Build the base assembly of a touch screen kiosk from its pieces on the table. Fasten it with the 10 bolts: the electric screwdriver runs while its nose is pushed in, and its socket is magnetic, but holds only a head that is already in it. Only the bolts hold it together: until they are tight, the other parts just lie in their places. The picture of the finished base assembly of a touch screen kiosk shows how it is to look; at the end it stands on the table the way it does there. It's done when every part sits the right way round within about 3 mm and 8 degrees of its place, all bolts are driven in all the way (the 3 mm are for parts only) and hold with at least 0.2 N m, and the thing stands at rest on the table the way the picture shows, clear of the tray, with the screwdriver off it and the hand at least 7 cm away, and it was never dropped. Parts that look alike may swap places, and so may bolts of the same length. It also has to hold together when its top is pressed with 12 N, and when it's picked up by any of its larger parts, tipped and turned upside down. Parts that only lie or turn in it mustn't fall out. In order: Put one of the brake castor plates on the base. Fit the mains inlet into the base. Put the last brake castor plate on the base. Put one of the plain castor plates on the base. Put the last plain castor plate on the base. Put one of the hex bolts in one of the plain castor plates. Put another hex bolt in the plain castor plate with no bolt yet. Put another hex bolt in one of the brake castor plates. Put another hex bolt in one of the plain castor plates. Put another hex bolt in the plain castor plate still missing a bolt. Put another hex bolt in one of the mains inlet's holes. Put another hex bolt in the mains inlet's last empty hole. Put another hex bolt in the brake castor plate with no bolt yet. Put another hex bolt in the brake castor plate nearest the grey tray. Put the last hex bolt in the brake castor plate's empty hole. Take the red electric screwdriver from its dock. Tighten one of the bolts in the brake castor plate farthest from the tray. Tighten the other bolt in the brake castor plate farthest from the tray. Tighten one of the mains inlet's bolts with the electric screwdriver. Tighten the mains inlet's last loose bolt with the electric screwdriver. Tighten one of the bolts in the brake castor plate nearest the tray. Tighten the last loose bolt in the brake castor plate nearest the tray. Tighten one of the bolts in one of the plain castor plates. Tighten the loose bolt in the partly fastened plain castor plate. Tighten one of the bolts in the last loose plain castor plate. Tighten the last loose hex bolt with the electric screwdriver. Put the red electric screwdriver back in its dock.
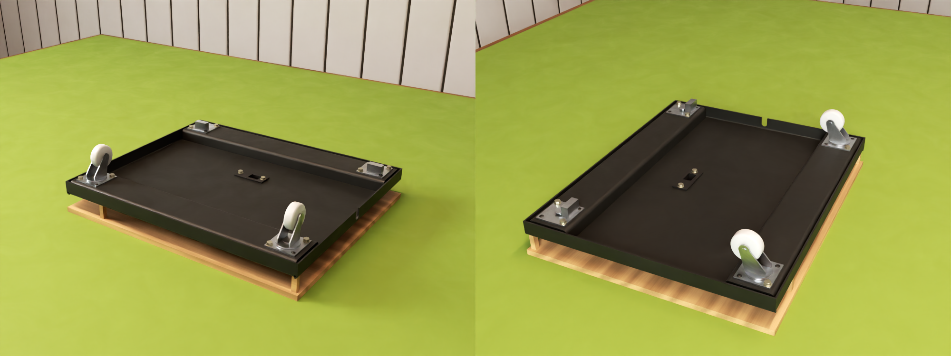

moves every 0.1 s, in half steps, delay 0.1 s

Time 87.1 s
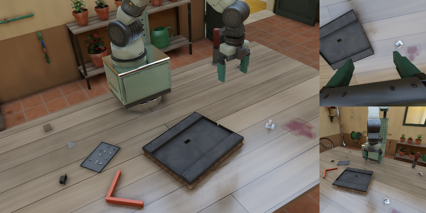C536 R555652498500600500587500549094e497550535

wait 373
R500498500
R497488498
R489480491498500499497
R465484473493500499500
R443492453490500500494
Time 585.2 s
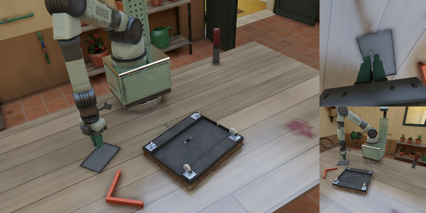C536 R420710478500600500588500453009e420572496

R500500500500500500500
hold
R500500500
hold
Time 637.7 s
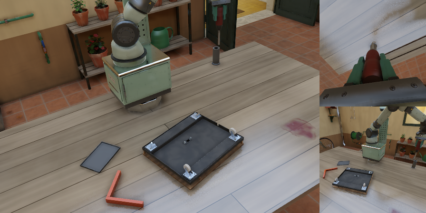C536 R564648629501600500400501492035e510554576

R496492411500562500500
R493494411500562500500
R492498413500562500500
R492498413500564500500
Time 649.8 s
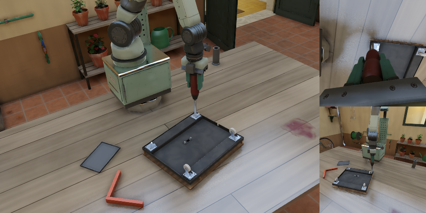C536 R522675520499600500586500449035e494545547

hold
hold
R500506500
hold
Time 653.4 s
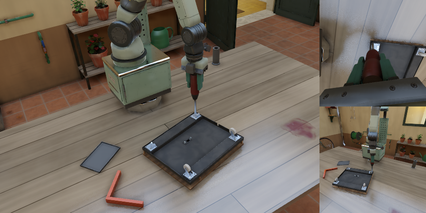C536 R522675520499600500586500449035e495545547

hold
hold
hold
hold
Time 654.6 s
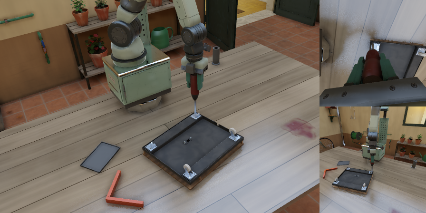C536 R522675520499600500586500449035e495545547

hold
hold
hold
hold
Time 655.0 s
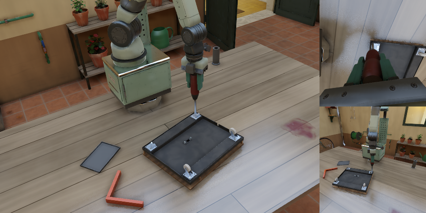C536 R522675520499600500586500449035e495545547

hold
hold
R500504500
R500496500
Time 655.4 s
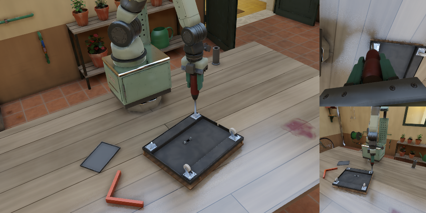C536 R522675520499600500586500449035e495545547

R501484498
R499466494
R500450484500500497500
R499456466
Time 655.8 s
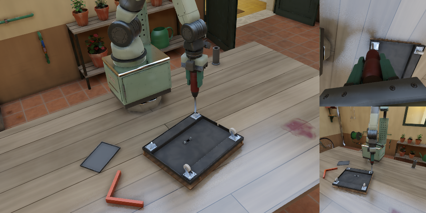C536 R522669518500600500586499449035e489542549

R495474451
R495494458
R494504472
R497504488
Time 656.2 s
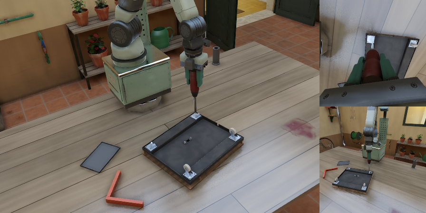C536 R521667510501600500586499449035e488542546

hold
hold
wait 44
R500504500
R499512502
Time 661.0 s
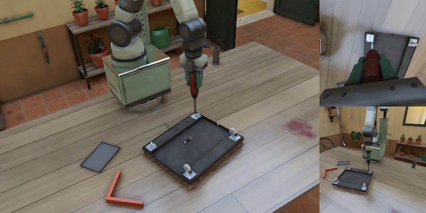C536 R521667510501600500586499449035e489542545

R500518503
R502520504
R500516503
R499512502
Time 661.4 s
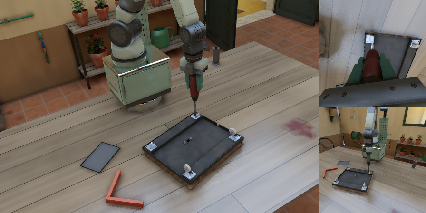C536 R521671510501600500586499449035e492544544

R500506500
R500504500
hold
R498502499
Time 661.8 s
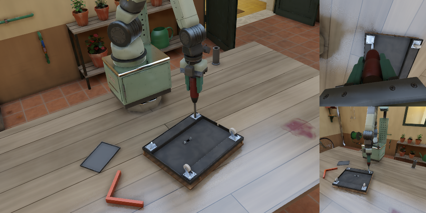C536 R521673510501600500586499449035e492544543

hold
R497502500
hold
R497500500
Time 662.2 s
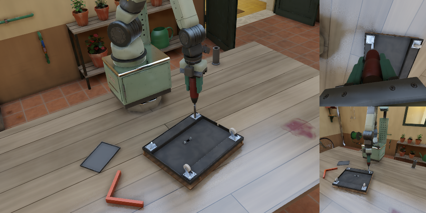C536 R520673510501600500586499449035e492544543

hold
R498498499
R500496500
R504494501
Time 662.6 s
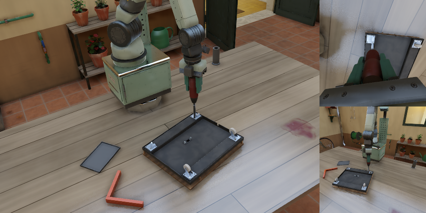C536 R520673510501600500586499449035e492544543

R506494502
R506496502
R504498501
hold
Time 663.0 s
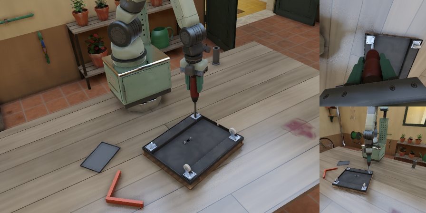C536 R521672511501600500586499449035e492544543

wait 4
R500500500
R500504500
R500508500
R500508500
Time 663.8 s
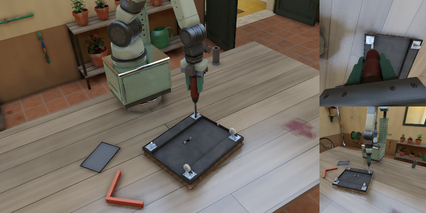C536 R521673511501600500586499449035e493545543

R500508500
R500510500
hold
R500504500
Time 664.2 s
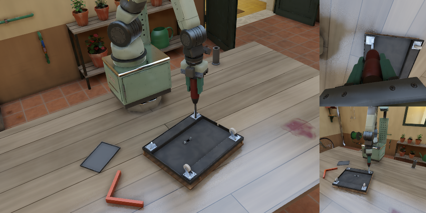C536 R521674511500600500586499449035e494545542

R500504500
R500506500
R500508500
hold
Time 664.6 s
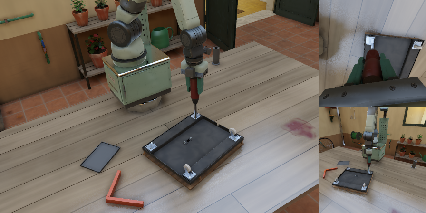C536 R521674511500600500586500449035e494545542

hold
hold
R500506500
R500508500
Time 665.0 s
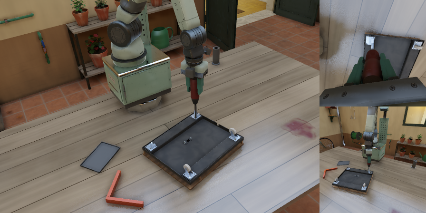C536 R521675511500600500586500449035e494546542

hold
hold
hold
hold
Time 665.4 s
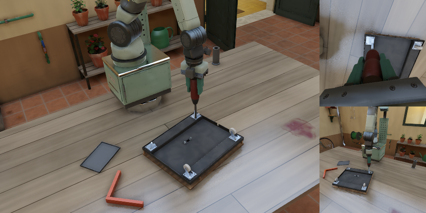C536 R521675511500600500586500449035e494546542

hold
R500508500
hold
hold
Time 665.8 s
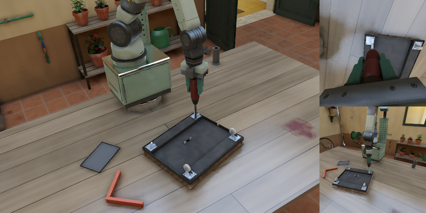C536 R521675511500600500586500449035e494546542

hold
hold
hold
hold
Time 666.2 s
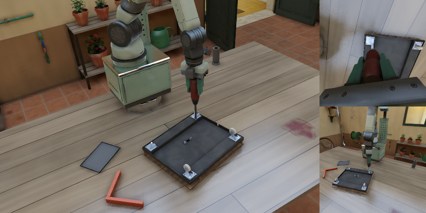C536 R521675511500600500586500449035e494546542

hold
R500508500
hold
hold
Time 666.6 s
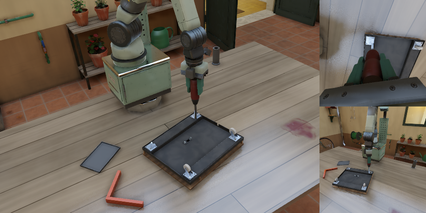C536 R521675511500600500586500449035e495546542

hold
hold
hold
hold
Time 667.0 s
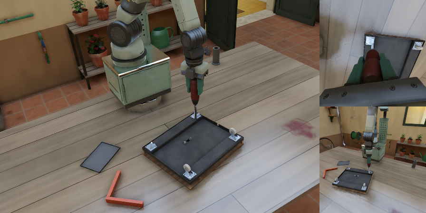C536 R521675511500600500586500449035e495546542

hold
hold
hold
hold
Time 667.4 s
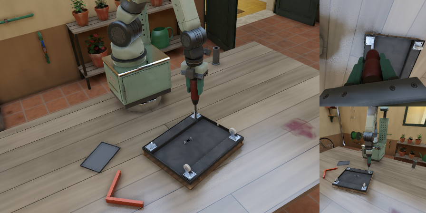C536 R521675511500600500586500449035e495546542

hold
hold
hold
hold
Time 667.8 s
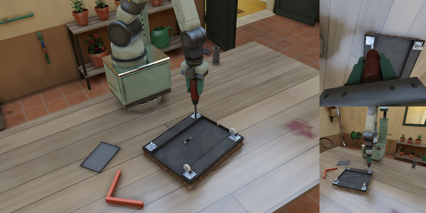C536 R521675511500600500586500449035e495546542

hold
hold
hold
hold
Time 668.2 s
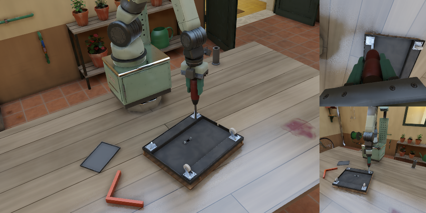C536 R521675511500600500586500449035e495546542

hold
hold
hold
hold
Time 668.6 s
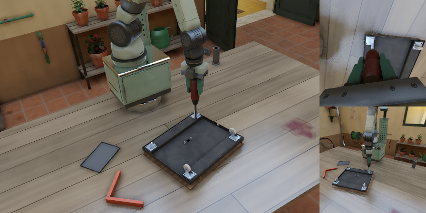C536 R521675511500600500586500449035e495546542

hold
hold
hold
hold
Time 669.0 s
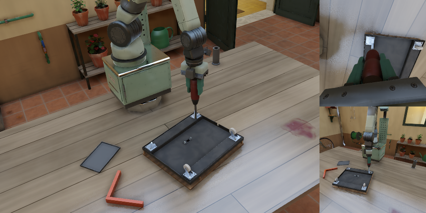C536 R521675511500600500586500449035e495546542

hold
hold
hold
hold
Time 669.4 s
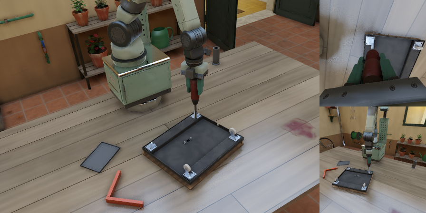C536 R521675511500600500586500449035e495546542

hold
hold
hold
hold
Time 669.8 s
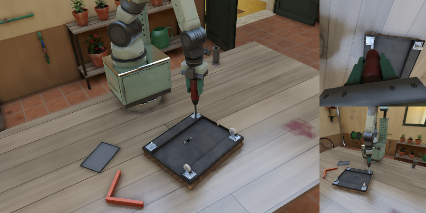C536 R521675511500600500586500449035e495546542

R499504502
R497494500
R497480498
R496462489
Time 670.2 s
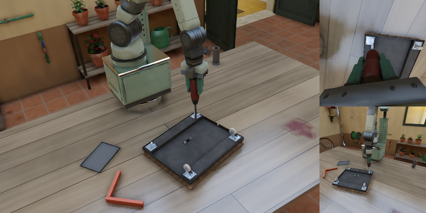C536 R521674511501600500586499449035e493545542

R494450475
R491458447
R484474424
R475488409
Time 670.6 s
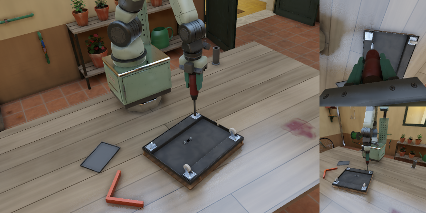C536 R520667505501600500586499449035e489543543

R472498409
R476512420
R482520435e520526458
R490526461
